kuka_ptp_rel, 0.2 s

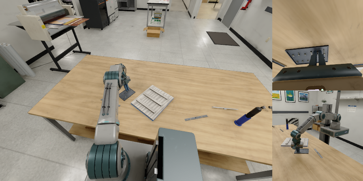R joints 77 77 -2 44 -12 75 143, 151 -639 19, -28 20 -94, -57 -82 0, 6. Torso joints 535. Base. Head -80 47. Camera -63 71 786, 12 -67 -73, -98 -17 0

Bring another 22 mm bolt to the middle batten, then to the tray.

PTP_REL {A1 -0.10, A2 -1.29, A3 -0.12, A4 0.90, A5 0.14, A6 0.38, A7 -0.11}
GRIP(0.1)
